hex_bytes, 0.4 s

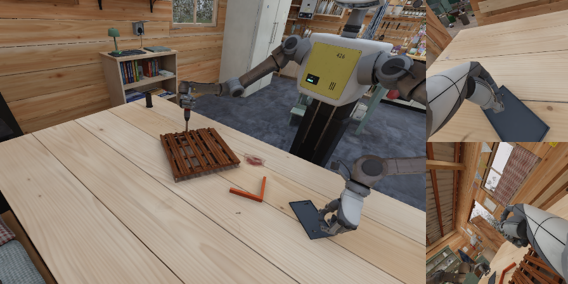R -29 372 851, 80 -15 -58, -60 -30 -74, 0, tips 25 84 119, 25 83 98, 6 40 69, -12 34 65. L 414 558 375, -29 94 21, 20 -16 97, 0, tips 18 -41 122, 19 -61 124, 7 -47 80, -11 -43 71. Base. Camera 605, 5 57 82, 100 -9 0

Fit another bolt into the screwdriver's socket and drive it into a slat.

800800800800800800FEC8008008008008008008008008008008008007417A18C380F7FA7FBFFF800800800800800800800800800800800800800800800
